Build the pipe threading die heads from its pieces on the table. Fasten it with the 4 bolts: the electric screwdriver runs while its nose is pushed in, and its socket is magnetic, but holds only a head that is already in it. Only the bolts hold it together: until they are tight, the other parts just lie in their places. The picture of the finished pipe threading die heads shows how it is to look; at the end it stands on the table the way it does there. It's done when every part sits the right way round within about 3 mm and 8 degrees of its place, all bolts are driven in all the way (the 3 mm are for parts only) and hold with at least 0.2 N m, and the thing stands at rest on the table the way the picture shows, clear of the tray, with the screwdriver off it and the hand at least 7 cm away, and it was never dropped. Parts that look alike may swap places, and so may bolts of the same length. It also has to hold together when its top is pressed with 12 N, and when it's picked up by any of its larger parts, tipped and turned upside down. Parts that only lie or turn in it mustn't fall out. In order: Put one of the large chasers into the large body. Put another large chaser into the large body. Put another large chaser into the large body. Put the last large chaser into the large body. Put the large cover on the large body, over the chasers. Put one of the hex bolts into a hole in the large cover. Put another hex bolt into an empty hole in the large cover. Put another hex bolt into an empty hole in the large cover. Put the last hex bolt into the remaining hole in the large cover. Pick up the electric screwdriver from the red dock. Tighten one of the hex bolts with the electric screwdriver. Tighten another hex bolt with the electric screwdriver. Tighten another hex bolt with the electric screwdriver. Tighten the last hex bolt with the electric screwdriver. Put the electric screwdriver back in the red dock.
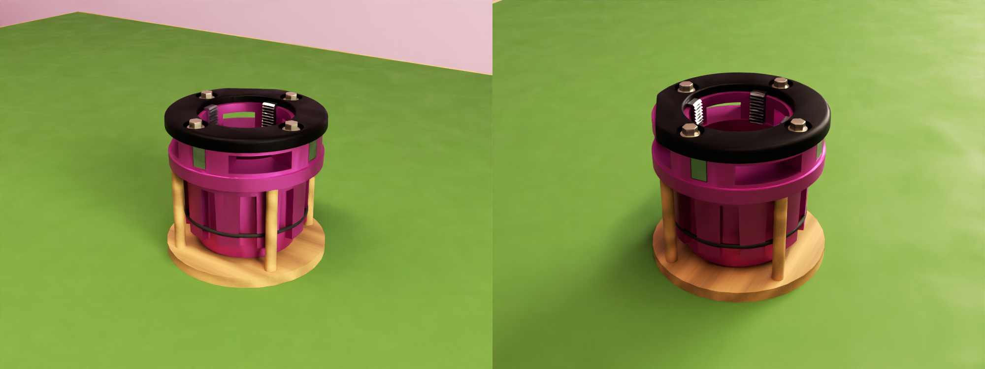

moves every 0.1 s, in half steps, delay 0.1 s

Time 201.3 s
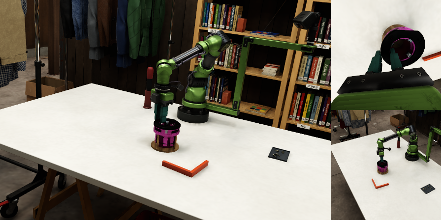C519 R507634603501600501566500425026e566549644

R500502500
hold
R500502500500500500500
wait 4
R500502500500500500515
R500502500500500500510
hold
hold
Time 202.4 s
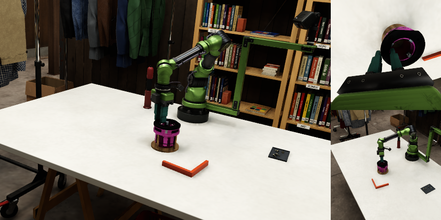C519 R507634603501600500566500425026e566549644

hold
hold
hold
hold
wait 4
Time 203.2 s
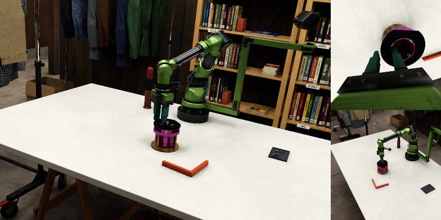C519 R507634603501600500566500425036e566549644

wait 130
R500498500
R500494500
R502488498
R502482496500498502500e508498503
R505476489500490500500
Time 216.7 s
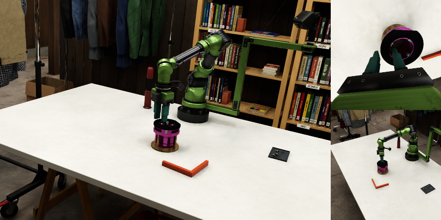C519 R508633603501600500566500425036e566548645

R513472477500482500496
R525470465502472498500
R536470454502462498500
R547472443502450498506
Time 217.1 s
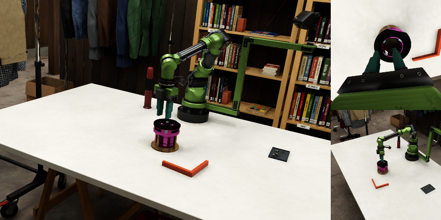C519 R512626597501600502578500438036e567547646

R561476433502440498500
R567480430502436498500e504514484
R573484432504434499500
R580486437504432499500
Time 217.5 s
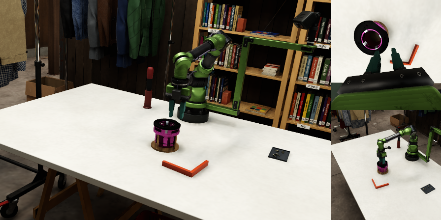C519 R525621583501600504598500478032e567549644

R586488442502432500500
R589490449502434500500
R592492455504434500500e520522484
R595494463504434500500
